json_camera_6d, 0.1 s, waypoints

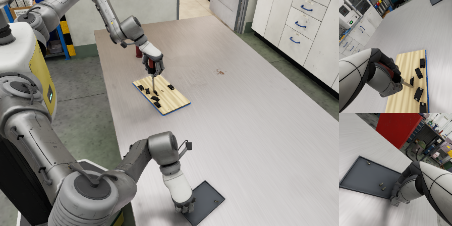R 49 308 833, 3 72 69, 42 62 -67, 0, tips 19 44 122, 20 55 123, 7 48 70, -11 46 62. L -80 -196 1208, -2 71 70, -92 -28 26, 19, tips 15 -30 134, 26 -66 135, 7 -66 135, -11 -47 60. Base. Camera 794, 0 -74 -67
{"right": {"position": [0.049, 0.308, 0.833], "rotation": [0.908, -0.310, 0.283, 0.418, 0.616, -0.668], "gripper": 0.000, "thumb": [0.019, 0.044, 0.122], "index": [0.020, 0.055, 0.123], "middle": [0.007, 0.048, 0.070], "ring": [-0.011, 0.046, 0.062]}, "left": {"position": [-0.080, -0.196, 1.208], "rotation": [-0.383, 0.644, -0.662, -0.924, -0.285, 0.257], "gripper": 0.019, "thumb": [0.015, -0.030, 0.134], "index": [0.026, -0.066, 0.135], "middle": [0.007, -0.066, 0.135], "ring": [-0.011, -0.047, 0.060]}, "base": [0.000, 0.000, 0.000]}

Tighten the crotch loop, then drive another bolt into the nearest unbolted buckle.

{"right": {"position": [0.049, 0.309, 0.834], "rotation": [0.907, -0.306, 0.288, 0.420, 0.614, -0.669], "gripper": 0.000, "thumb": [0.018, 0.047, 0.121], "index": [0.020, 0.053, 0.122], "middle": [0.007, 0.048, 0.070], "ring": [-0.011, 0.044, 0.064]}, "left": {"position": [-0.079, -0.196, 1.208], "rotation": [-0.378, 0.643, -0.666, -0.926, -0.278, 0.256], "gripper": 0.004, "thumb": [0.015, -0.062, 0.122], "index": [0.022, -0.050, 0.129], "middle": [0.007, -0.055, 0.130], "ring": [-0.011, -0.047, 0.060]}, "base": [0.000, -0.001, 0.000]}
